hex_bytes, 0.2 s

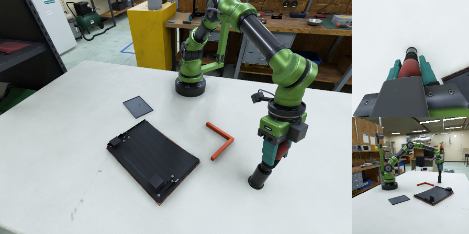R 249 382 251, 11 97 -21, -88 0 -47, 41. Camera 542, -2 69 73, 100 2 0

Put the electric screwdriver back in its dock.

7E97FF860800800800AC6
